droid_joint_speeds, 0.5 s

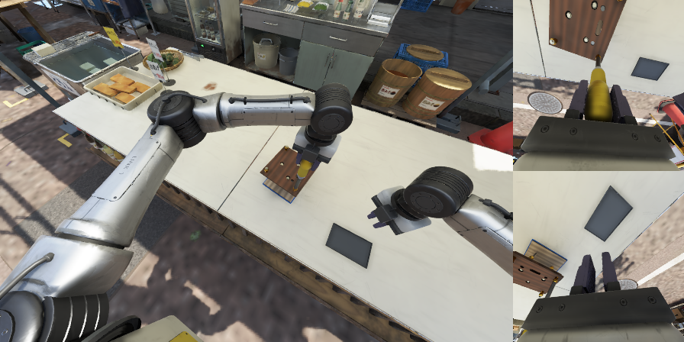R joints 86 43 -87 108 88 -91 110, 502 -184 229, 0 0 -100, -70 -71 0, 15. L joints 90 21 -80 93 89 -99 71, 536 50 297, 2 1 -100, 1 -100 -1, 34. Torso joints 314. Base. Head 30 58. Camera 220 35 689, 46 27 -85, 50 -87 0

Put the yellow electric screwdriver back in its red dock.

[0.01, -0.01, 0.01, 0.00, 0.01, -0.01, 0.00, 0.84, -0.42, -0.13, 0.62, 0.00, -0.41, -0.49, -0.07, 1.00, -0.007, 0.000, 0.000, 0.000, 0.00, 0.00]
